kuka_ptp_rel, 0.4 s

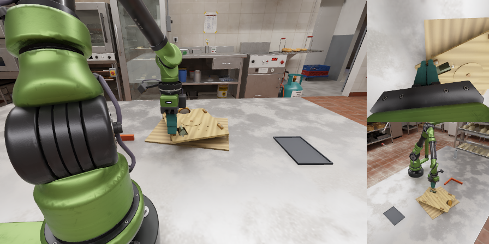R joints -24 24 -47 124 14 48 41, 317 -99 58, 0 0 -100, 100 -9 0, 6. Camera -174 -122 314, 90 -2 -43, -3 -100 -1

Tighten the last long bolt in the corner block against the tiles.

PTP_REL {A1 -1.49, A2 0.52, A3 -1.75, A4 -0.08, A5 0.84, A6 0.68, A7 4.74}
GRIP(11.2)
